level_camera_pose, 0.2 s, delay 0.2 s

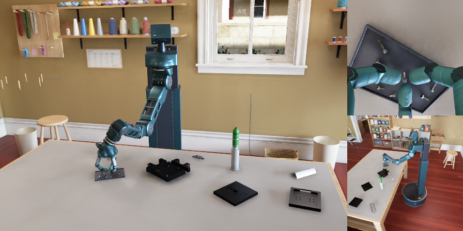R -348 773 1503, 0 100 0, 97 -1 23, 14, tips 0 -16 137, 13 8 137, -13 7 137. Base. Camera 1548, -1 30 95, 100 3 0
R413693626500600500597499523014t500500500i500500500m500500500 B500500500

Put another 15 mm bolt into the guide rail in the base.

R413693626500600500597499523022t500494499i505503499m494503499
